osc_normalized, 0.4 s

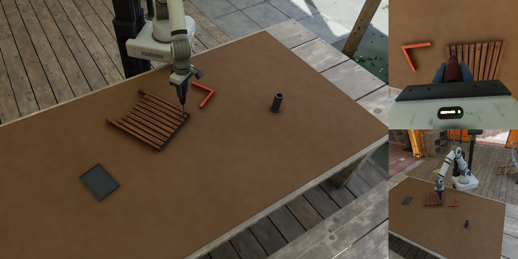R 278 -425 935, 0 0 -100, -30 -95 0, 34. Base. Camera 570 -1311 1849, -16 60 -78, 96 27 1

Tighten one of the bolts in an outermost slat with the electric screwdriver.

[0.000, 0.000, 0.000, 0.000, 0.000, 0.000, 1.00, 0.000, 0.000, 0.000]
